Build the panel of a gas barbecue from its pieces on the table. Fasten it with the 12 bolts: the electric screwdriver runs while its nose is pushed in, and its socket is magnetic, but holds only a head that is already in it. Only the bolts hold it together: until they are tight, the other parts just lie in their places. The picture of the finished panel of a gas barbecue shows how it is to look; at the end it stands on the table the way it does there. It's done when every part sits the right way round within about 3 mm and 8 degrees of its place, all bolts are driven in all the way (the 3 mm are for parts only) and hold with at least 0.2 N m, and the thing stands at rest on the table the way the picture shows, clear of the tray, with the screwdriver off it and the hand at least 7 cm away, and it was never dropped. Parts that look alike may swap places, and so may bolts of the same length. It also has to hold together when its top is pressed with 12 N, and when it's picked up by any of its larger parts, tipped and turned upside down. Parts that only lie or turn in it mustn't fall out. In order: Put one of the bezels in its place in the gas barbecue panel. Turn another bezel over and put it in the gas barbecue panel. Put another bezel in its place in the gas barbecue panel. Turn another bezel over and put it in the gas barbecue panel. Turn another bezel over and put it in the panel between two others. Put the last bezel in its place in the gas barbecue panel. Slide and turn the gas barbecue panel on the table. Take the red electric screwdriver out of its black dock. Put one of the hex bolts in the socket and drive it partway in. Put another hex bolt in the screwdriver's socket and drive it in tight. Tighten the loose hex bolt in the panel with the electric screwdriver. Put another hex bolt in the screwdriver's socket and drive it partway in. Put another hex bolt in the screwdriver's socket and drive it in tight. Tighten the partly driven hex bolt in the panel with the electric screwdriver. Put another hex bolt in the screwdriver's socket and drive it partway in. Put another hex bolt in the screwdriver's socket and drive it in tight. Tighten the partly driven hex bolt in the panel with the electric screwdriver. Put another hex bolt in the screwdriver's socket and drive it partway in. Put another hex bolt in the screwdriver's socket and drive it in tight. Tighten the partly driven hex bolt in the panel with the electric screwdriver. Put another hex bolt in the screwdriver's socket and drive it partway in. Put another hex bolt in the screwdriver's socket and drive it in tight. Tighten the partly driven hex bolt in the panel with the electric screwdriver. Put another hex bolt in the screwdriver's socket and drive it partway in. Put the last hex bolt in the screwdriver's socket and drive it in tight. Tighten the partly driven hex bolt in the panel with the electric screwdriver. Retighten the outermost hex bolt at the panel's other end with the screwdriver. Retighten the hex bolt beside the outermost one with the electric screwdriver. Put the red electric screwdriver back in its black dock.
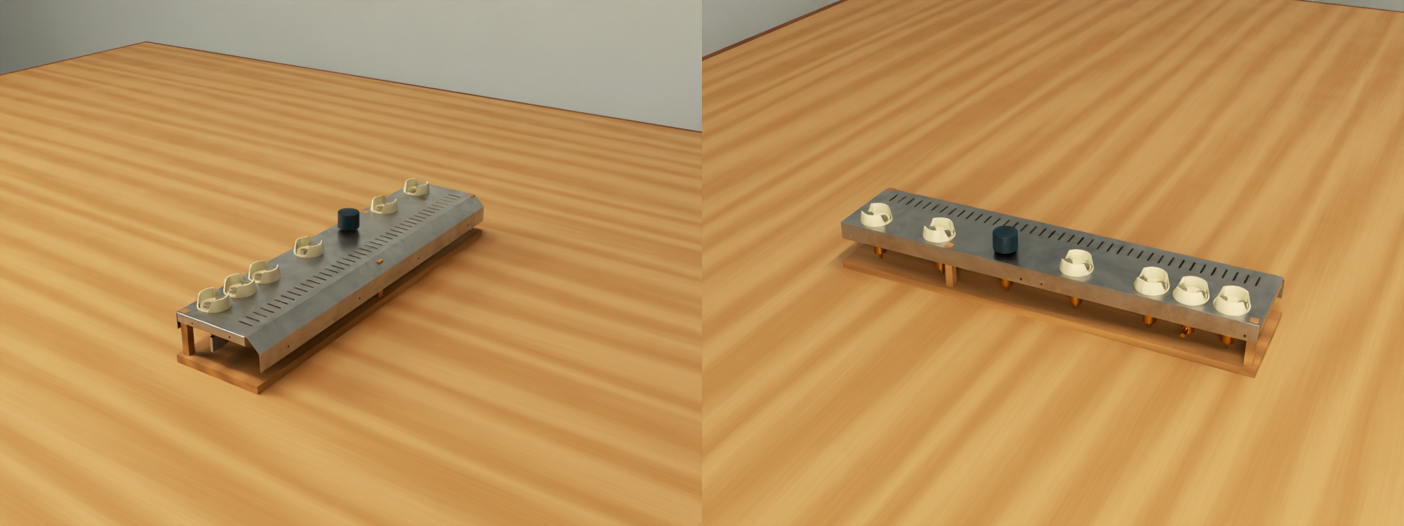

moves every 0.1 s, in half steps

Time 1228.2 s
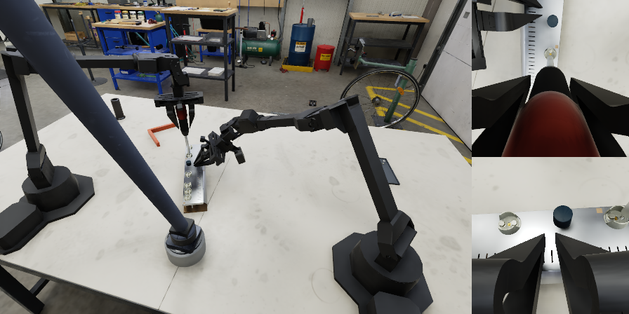C538 R468631411428569491490502599009 L459604426506600497401506491035

L503484500
L503486498
L503488498
hold
hold
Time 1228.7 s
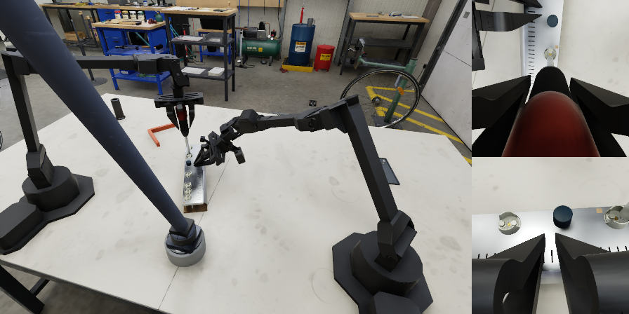C538 R468631411428569491490502599009 L459605426506600497401506491035

hold
hold
hold
hold
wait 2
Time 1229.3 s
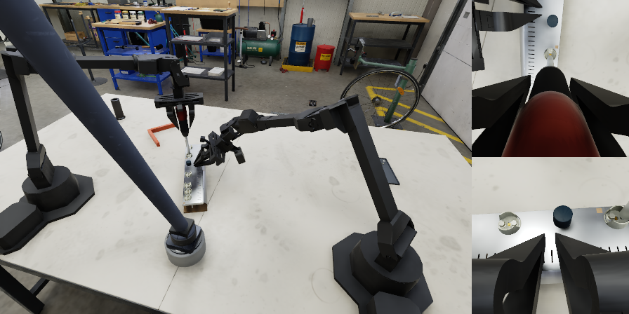C538 R468631411428569491490502599009 L459605426506600497401506491035

hold
hold
hold
hold
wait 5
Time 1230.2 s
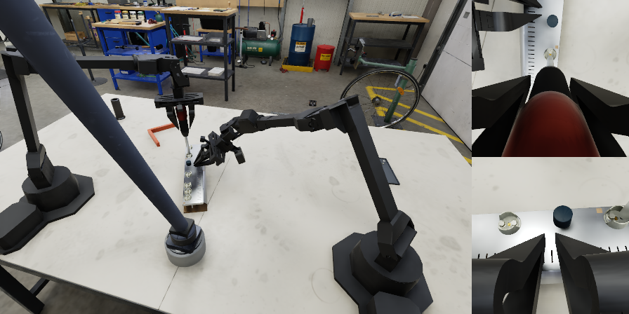C538 R468631411428569491490502599009 L459605426506600497401506491035

hold
hold
hold
hold
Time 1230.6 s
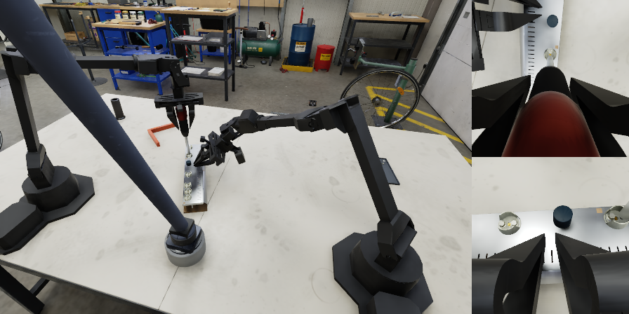C538 R468631411428569491490502599009 L459605426506600497401506491035

hold
hold
hold
hold
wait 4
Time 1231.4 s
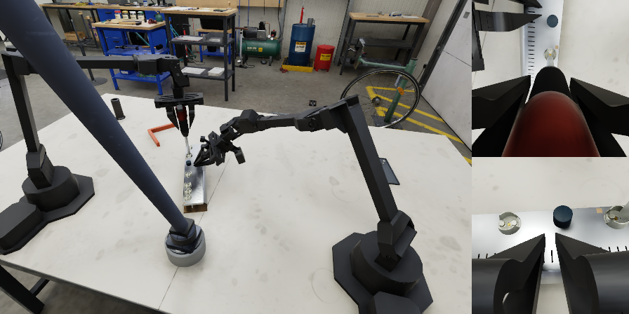C538 R468631411428569491490502599009 L459605426506600497401506491035

R497494502 L503484498
R500502500502498499500 L503490500502500496500
R502510499500498497500 L501498502500500500500
R505520496499498496500 L500508500500500503500
R509528496498498494500 L500516500498500504500
R509530496 L499516498
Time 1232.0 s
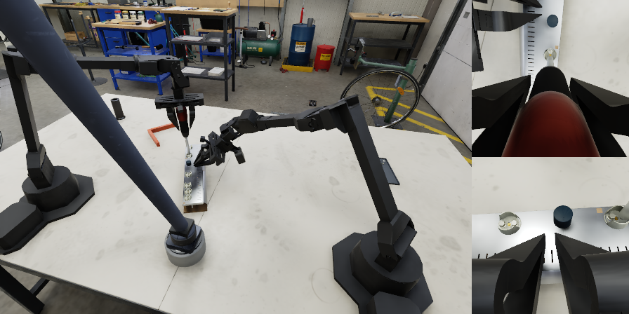C538 R468631411428569491490502599008 L459606426506600497401506491035

hold
hold
hold
hold
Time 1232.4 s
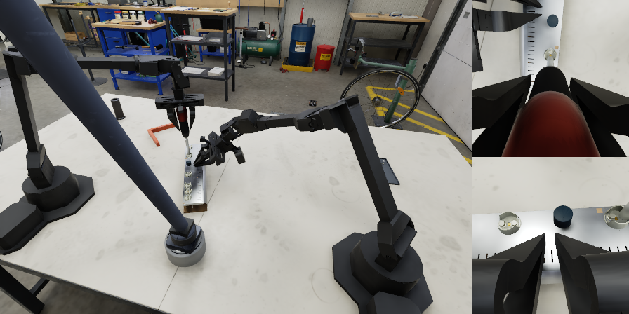C538 R468631411428569491490502599008 L459606426506600497401506491035

L497510500
hold
L500512500
hold
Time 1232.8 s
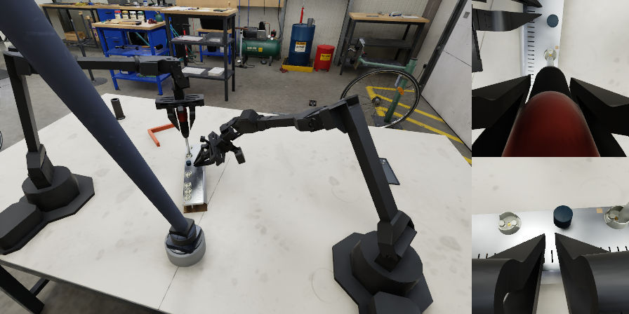C538 R468631411428569491490502599008 L459606426506600497401506491035

hold
hold
L500494500502500499500
L502468503503500493500
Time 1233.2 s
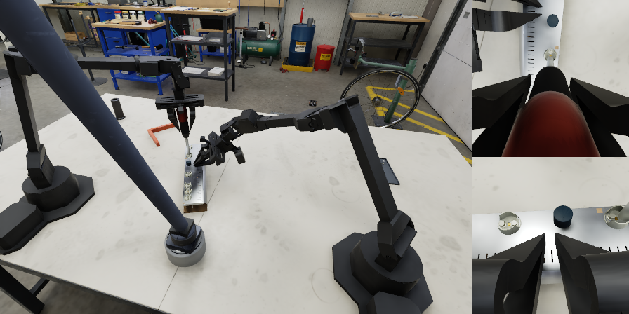C538 R468631411428569491490502599008 L459606426506600497401505491035

L502458503506500491500
L502458503
hold
hold
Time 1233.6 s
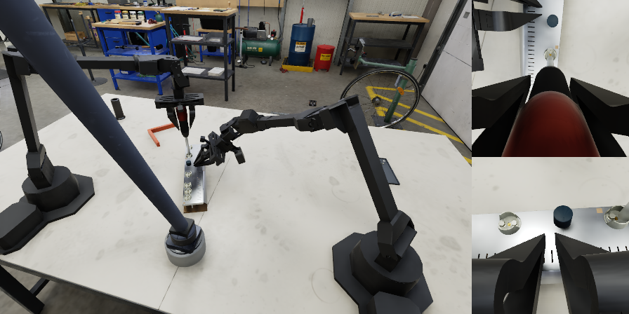C538 R468631411428569491490502599008 L459605426506600497401506491035

hold
hold
hold
hold
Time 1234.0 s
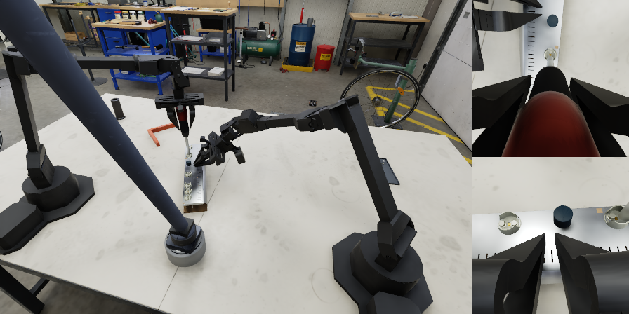C538 R468631411428569491490502599008 L459605426506600497401506491035

hold
hold
hold
hold
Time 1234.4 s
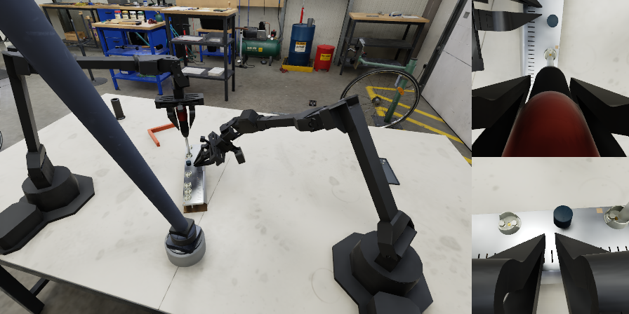C538 R468631411428569491490502599008 L459605426506600497401506491035

hold
hold
hold
hold
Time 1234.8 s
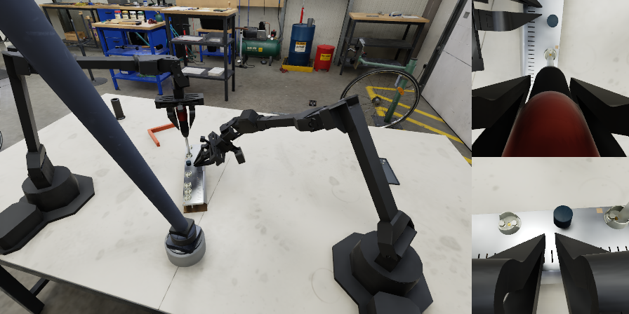C538 R468631411428569491490502599008 L459605426506600497401506491035

hold
hold
hold
hold
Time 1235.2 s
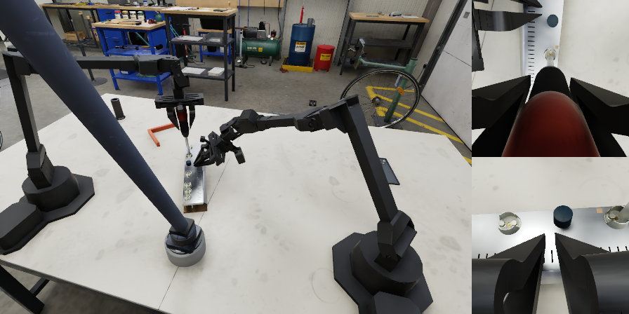C538 R468631411428569491490502599008 L459605426506600497401506491035

hold
hold
hold
hold
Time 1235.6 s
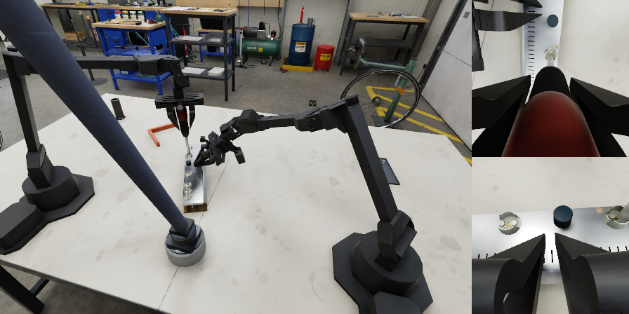C538 R468631411428569491490502599008 L459605426506600497401506491035

hold
hold
hold
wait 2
L502476503503500493500
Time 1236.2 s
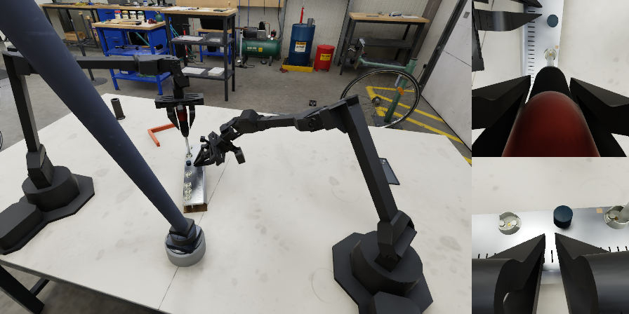C538 R468631411428569491490502599008 L459605426506600497401506491035

L501492502500500497500
L500504503500500500500
L498516501498500504500
L498518501
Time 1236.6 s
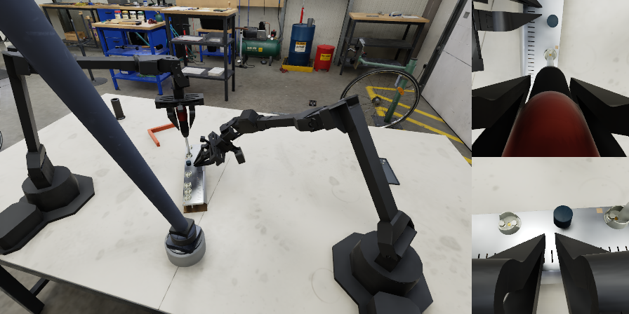C538 R468631411428569491490502599008 L459605426506600497401506491035

hold
hold
hold
hold
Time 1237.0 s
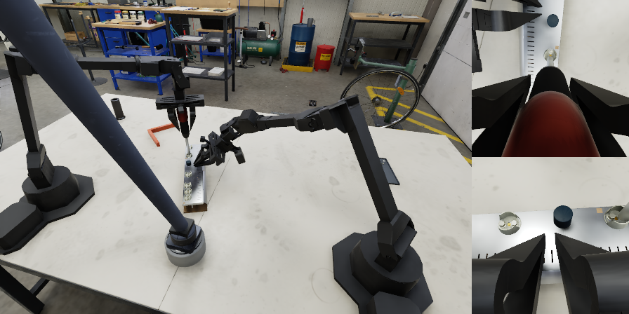C538 R468631411428569491490502599008 L459606426505600496401505491035

L497512500
hold
hold
hold
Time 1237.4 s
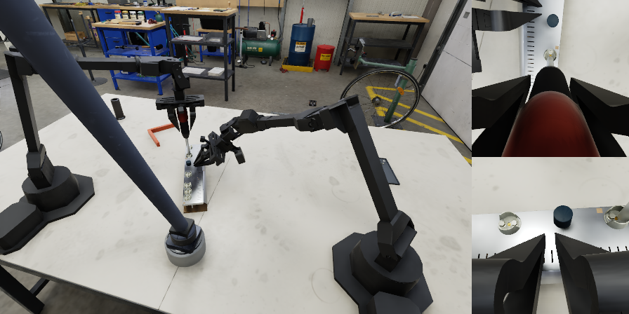C538 R468631411428569491490502599008 L459607426505600496401505491035

L498512501
hold
hold
hold
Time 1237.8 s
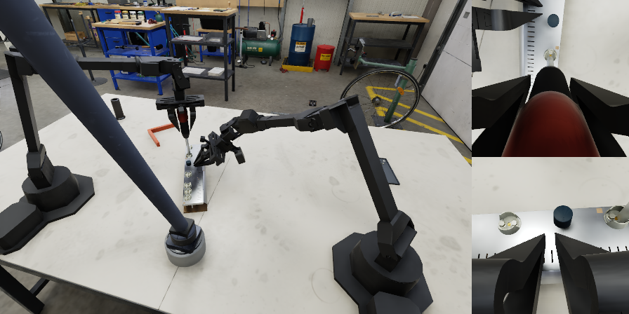C538 R468631411428569491490502599008 L459607426505600496401505490035

hold
hold
hold
hold
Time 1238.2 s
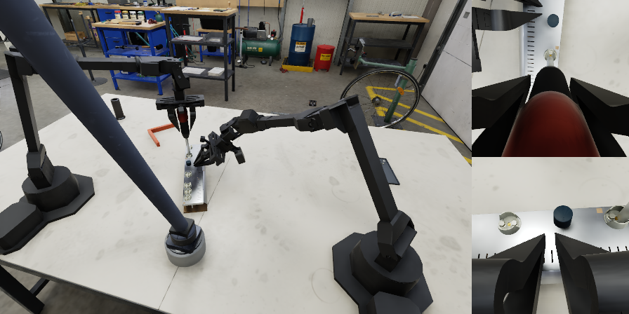C538 R468631411428569491490502599008 L459607426506600496401505490035

hold
hold
L497508500
L500488500502500499500
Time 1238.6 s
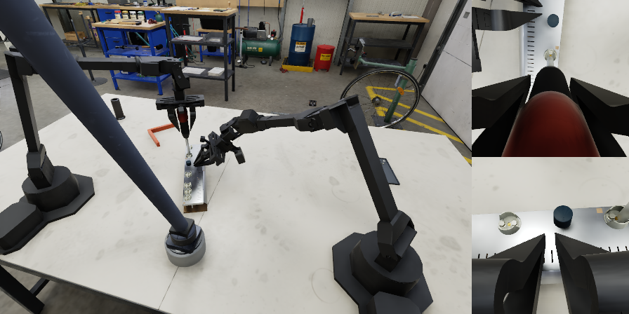C538 R468631411428569491490502599008 L459607426506600496401505490035

L504460502504500492500
L504450502505500489500
L504448499
L506446498
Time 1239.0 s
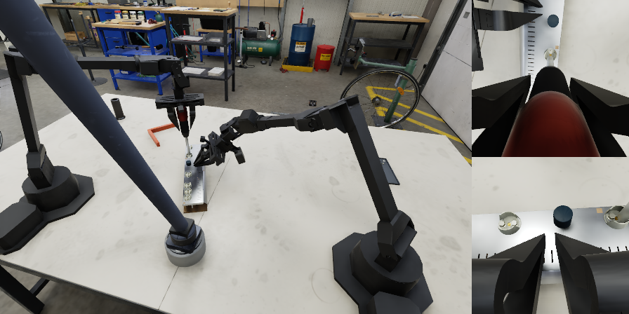C538 R468631411428569491490502599008 L459606426506600496401505490035

L505440494
L506440491506502491500
L505442486
L507446485
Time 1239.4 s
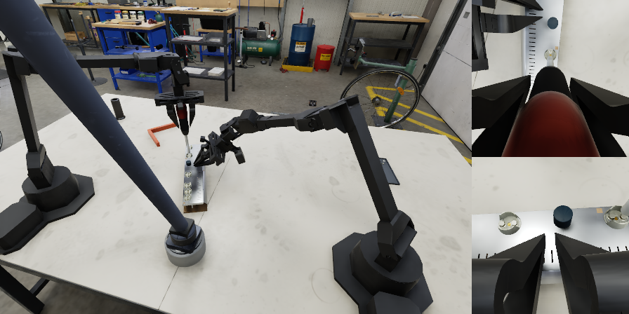C538 R468631411428569491490502599008 L459603425505600496401505490035

L508450487
L506454491
L505458494
hold
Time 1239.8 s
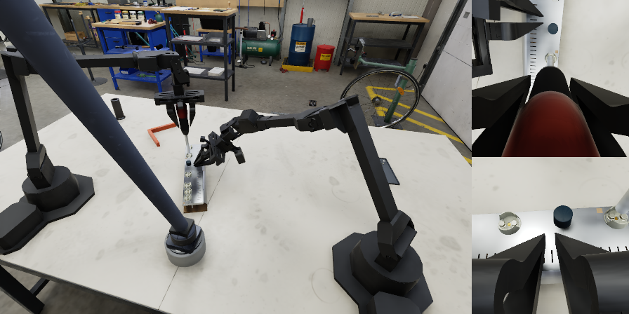C538 R468631411428569491490502599008 L460601423505600497401505491035

hold
hold
hold
hold
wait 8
